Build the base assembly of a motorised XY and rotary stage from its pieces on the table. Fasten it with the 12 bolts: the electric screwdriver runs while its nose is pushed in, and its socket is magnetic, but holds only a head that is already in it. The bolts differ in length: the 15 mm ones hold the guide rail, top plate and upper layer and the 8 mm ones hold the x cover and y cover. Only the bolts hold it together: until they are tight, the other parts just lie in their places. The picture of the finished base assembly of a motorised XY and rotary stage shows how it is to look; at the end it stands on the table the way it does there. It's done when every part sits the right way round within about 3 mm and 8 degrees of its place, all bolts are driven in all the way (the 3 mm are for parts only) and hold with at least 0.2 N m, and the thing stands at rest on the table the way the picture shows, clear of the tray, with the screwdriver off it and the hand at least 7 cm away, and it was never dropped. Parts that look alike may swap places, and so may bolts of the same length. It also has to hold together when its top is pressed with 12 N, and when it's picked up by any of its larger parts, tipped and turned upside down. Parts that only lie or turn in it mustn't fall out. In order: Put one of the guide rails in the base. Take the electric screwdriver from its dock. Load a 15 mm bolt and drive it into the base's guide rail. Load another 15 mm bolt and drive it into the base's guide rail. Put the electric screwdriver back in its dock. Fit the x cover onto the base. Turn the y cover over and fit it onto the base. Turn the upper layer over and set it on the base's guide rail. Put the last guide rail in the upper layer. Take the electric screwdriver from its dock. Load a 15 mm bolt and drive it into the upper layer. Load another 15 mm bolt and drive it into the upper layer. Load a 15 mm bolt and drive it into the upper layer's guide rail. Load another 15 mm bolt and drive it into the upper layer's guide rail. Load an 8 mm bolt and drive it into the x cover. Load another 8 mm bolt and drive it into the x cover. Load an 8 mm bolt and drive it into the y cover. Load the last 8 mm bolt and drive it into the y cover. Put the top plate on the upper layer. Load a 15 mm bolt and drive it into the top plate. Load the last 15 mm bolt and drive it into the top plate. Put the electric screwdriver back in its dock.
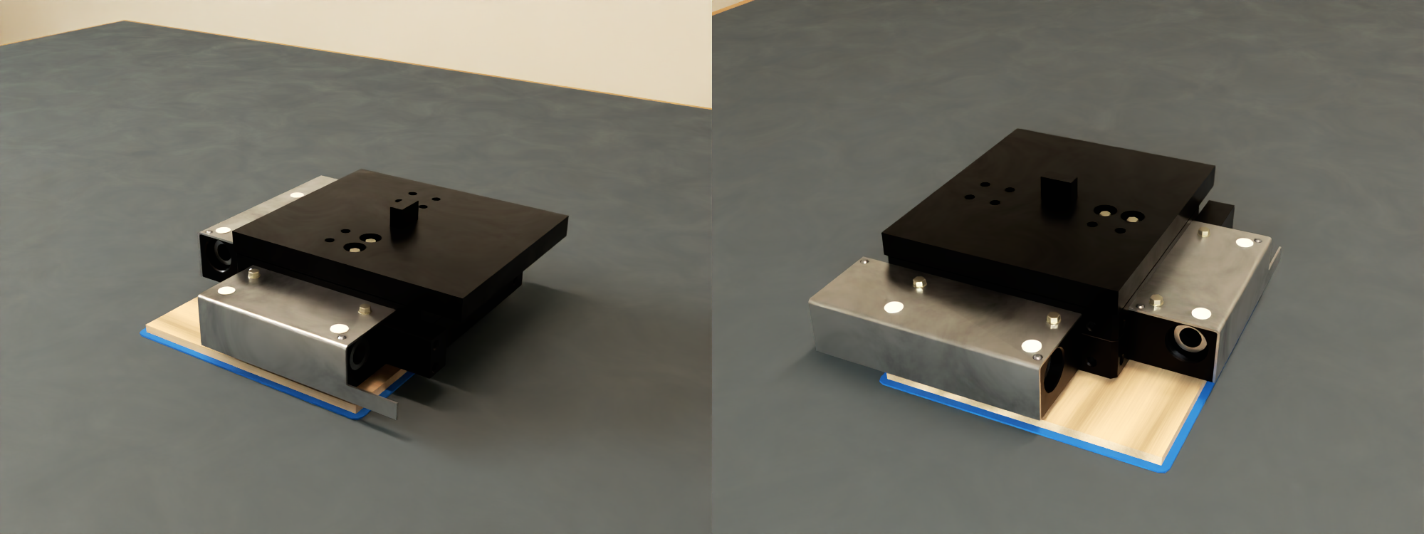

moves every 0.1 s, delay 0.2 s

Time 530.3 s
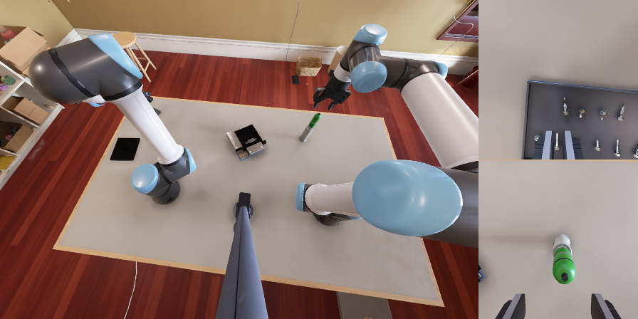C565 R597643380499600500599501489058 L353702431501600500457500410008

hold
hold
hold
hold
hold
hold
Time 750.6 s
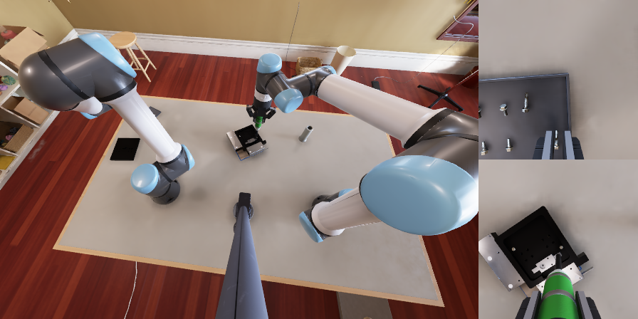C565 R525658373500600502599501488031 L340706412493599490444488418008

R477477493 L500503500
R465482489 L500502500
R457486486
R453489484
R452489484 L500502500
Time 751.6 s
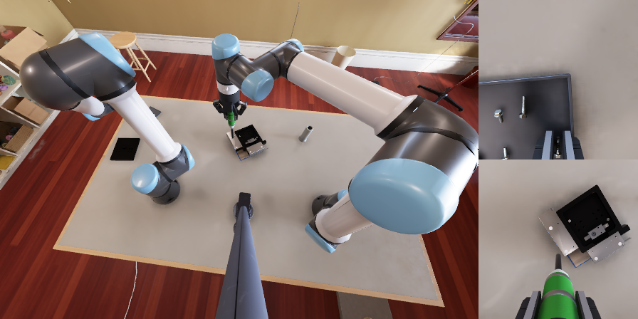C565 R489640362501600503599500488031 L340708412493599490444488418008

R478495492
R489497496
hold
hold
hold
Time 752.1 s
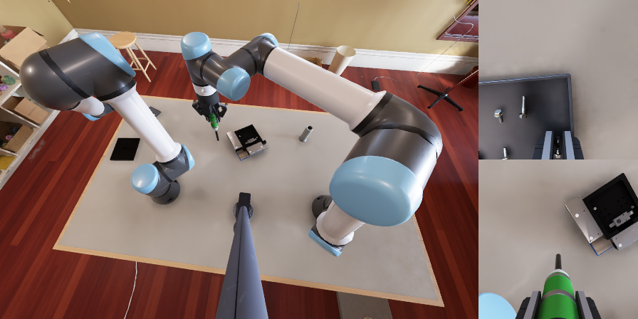C565 R473636356500600502599500488031 L340708412493599490444488418008

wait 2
L501501501
L502501502
L502502503
L502502503
L503502503
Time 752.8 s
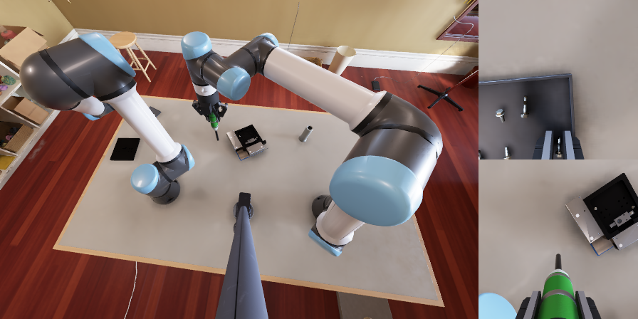C565 R473636357500600502599500488031 L340708412493599490444488418008

L503502503501500500500
L503502502
L502502500502500498500
L500502499505501496500
L500503498507501495500
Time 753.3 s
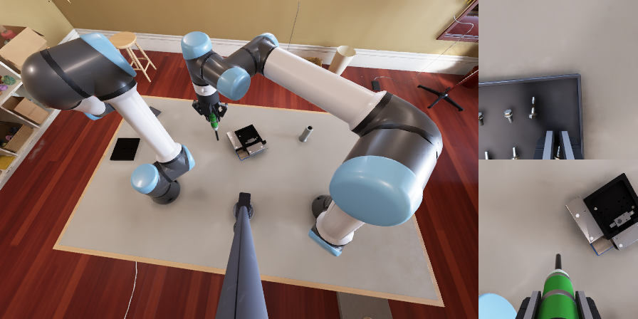C565 R473636357500600502599500488031 L341709414492599491444488418007

L499502498507500495500
L500502498504500496500
L500502499502500498500
hold
hold
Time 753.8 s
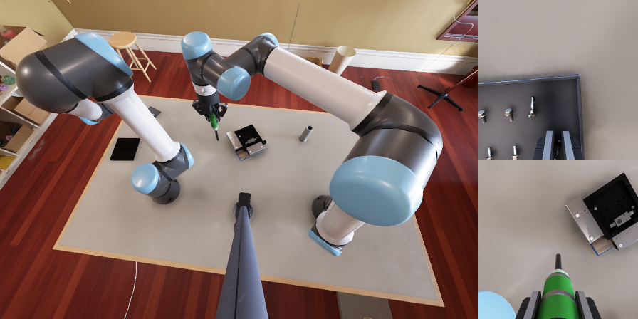C565 R473636357500600502599500488031 L341709413499600501443500418007

hold
hold
L500502499
hold
hold
hold
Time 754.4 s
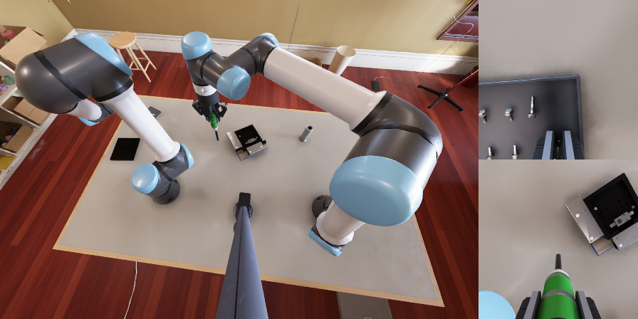C565 R473636357500600502599500488031 L341709413500600501443501418008

hold
hold
hold
hold
L500502498
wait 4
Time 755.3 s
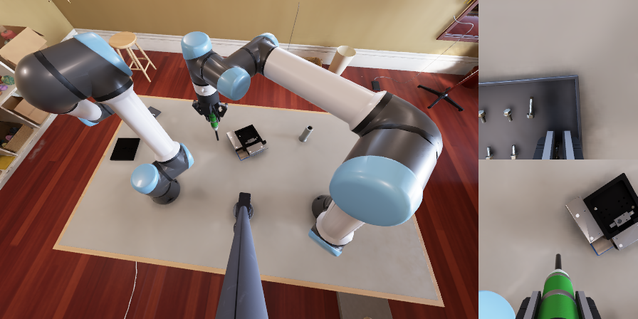C565 R473636357500600502599500488031 L340709413500600501443501418008

hold
hold
L501502498
hold
L500502498
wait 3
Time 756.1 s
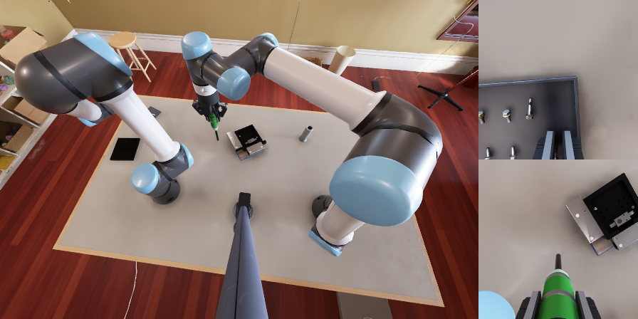C565 R473636357500600502599500488031 L341709412500600501442501418008

hold
L500502499500500500497
hold
hold
hold
hold
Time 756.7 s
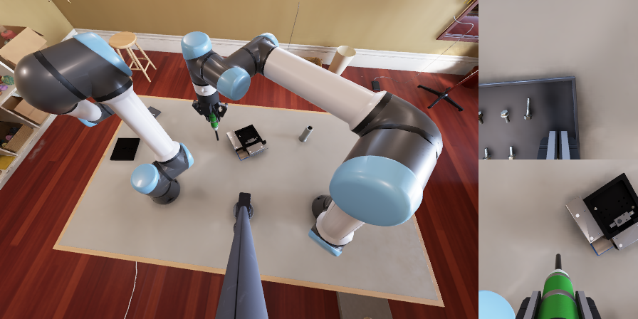C565 R473636357500600502599500488031 L340709412500600501442501418002

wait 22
R500500500 L501501500
R500502500 L501499500
R500504500 L501494500
R500507499 L500486500
R500510499 L500480500499499500500
R500511499 L505477498499497498500
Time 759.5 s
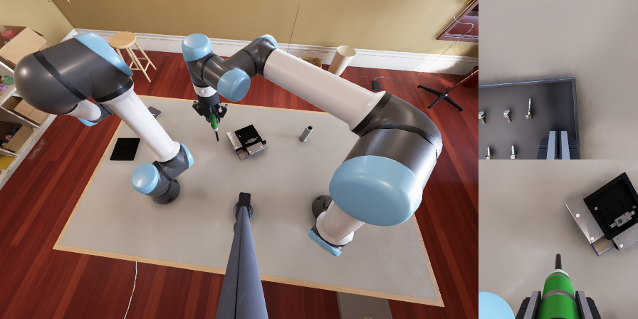C565 R473638357500600502599500488031 L341707412500600501442501418002

R500509500 L512478495498493496500
R500506500 L523484491496487493500
R500504500 L533492488494482490500
L538496485492478488500
L540498484490477488500
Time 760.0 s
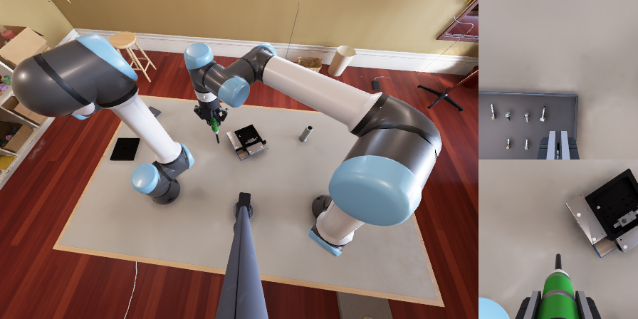C565 R473643356500600502599500488031 L348697409508600498456501410002

L541499483488477489500
L543500482486476489500
L542500483484477490500
L542499484483477491500
L541498484482477492500
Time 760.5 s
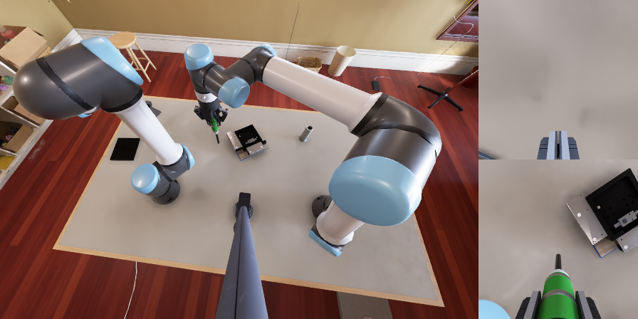C565 R473643356500600502599500488031 L370696400531594486497486401002

L541499484480477493500
L541500484479478494500
L541500484478479495500
L541499484476479497500
L540500483475480498500
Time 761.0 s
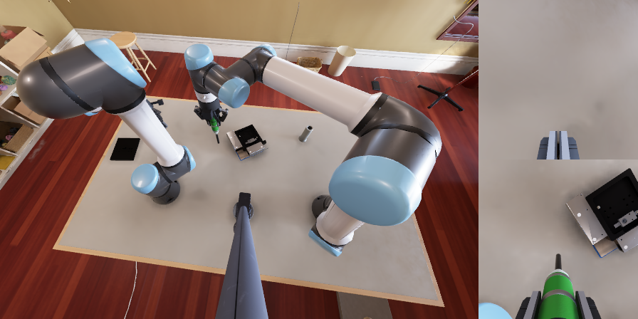C565 R473643356500600502599500488031 L393696391550582472532452418002

L540500483474480499500
L540500484474481500500
L540499483473482501500
L542499481471483502500
L541499481470484503500
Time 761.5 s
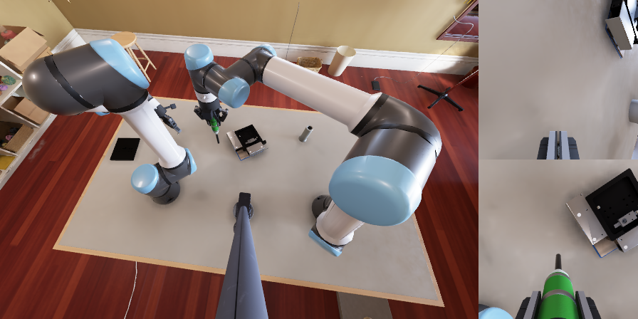C565 R473643356500600502599500488031 L415695383564565458554424465002

L540499482470484505500
L540499484469485506500
L539499485468487506500
L540499484467488507500
L540499484468489509500
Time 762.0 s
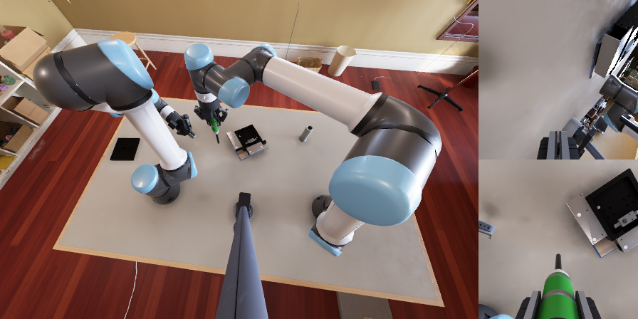C565 R473643356500600502599500488031 L437695373573544448563427527002

L541499484467489510500
L540498483467490510500
L539498483468492510500
L537497485470493510500
L530497487478495508500
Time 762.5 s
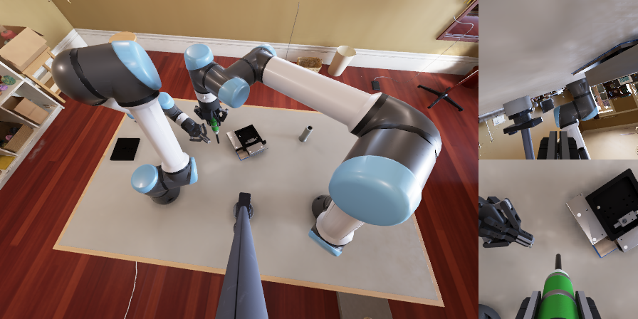C565 R473643356500600502599500488031 L459693364578523441563471572002

L520497490487497505500
L512497493493498502500
L505497496
hold
hold
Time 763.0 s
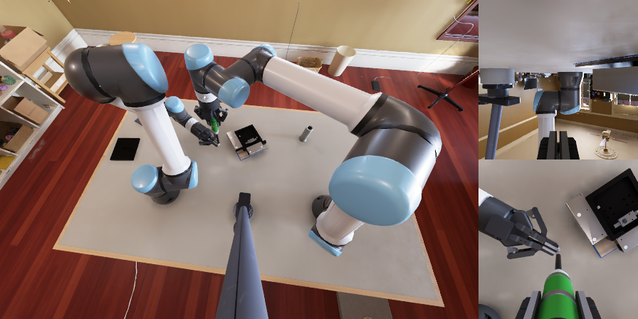C565 R473643356500600502599500488031 L471692358579513441560500580002

L500500500
hold
hold
hold
hold
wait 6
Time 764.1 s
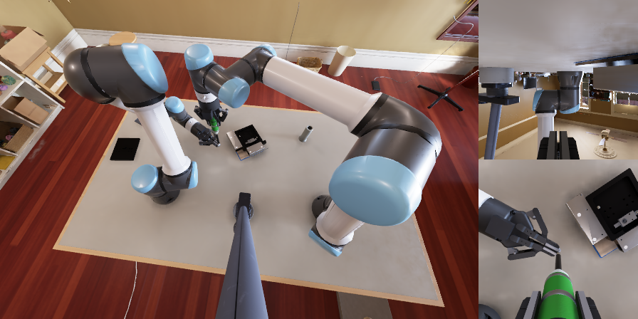C565 R473643356500600502599500488031 L471691358580513441560500580002

hold
hold
hold
hold
hold
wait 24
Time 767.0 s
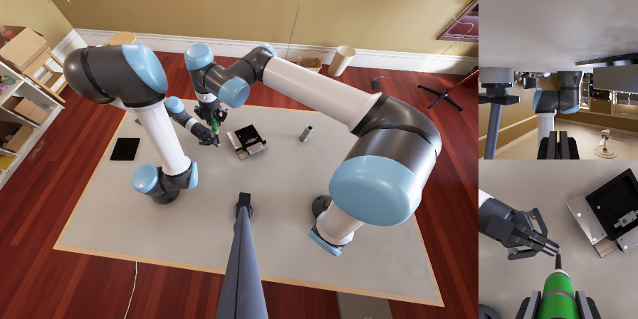C565 R473643356500600502599500488031 L471691358580513441560500580002

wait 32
R500500500
R500501501
R500503501
R500504501
R500503500
R500501500
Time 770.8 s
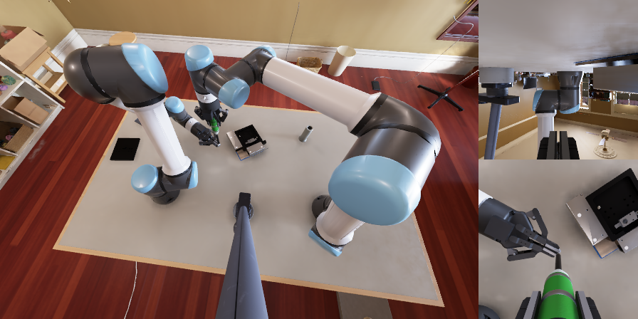C565 R473644356500600502599500488031 L471691358580513441560500580002

hold
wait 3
R500500500
R500502500
R500505500
R500505500
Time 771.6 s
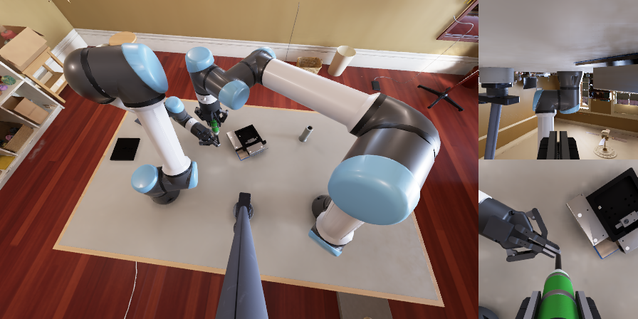C565 R473645357500600502599500488031 L471691358580513441560500580002

R500505500
R500506500
R501507500
R501507500
hold
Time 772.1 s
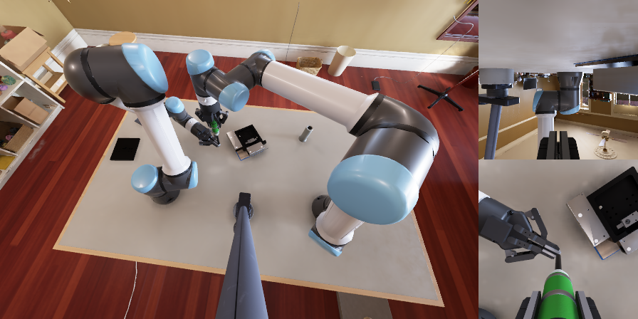C565 R473647357500600502599500488031 L471692358580514441560500580002

R499503500
hold
R499500501
R500499501 L501498500
hold
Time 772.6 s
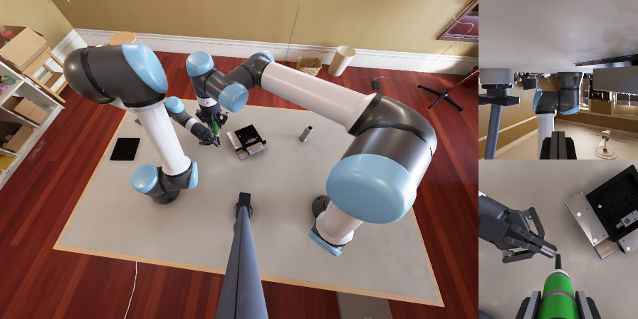C565 R474648356501600502599499488031 L471692358580514441560500580000

hold
R499501500
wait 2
L501499499500500500506
L501500500
R500500500
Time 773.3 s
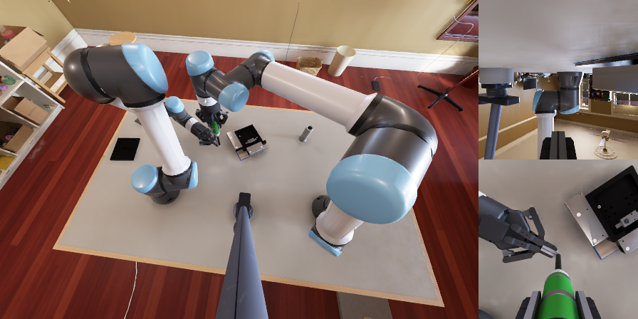C565 R474648356501600502599499488031 L471691358580514441560500580000

hold
R501498500
R500496501
R500491500
R500488500
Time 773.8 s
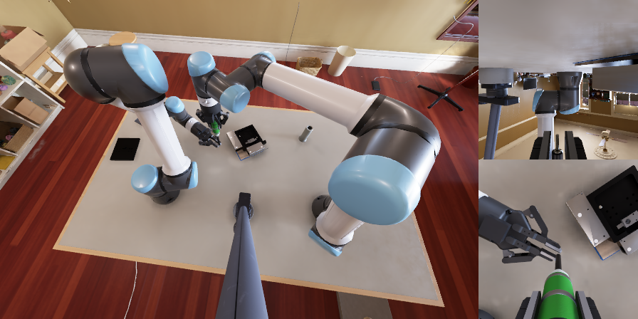C565 R474648356500600502599500488031 L471691358580514441560500580012

R500486500
R500489500
hold
hold
hold
